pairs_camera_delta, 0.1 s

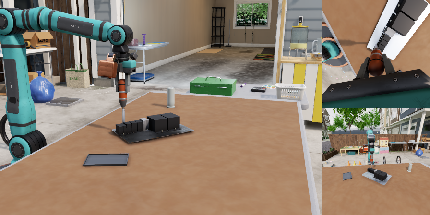R -164 -78 1453, 1 97 24, 94 8 -33, 35. Camera 475, 0 -97 -25

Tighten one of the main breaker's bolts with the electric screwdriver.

position x=-19 y=-3 z=-3 rotation rx=+0.1 ry=+0.0 rz=+0.1 grip=-10
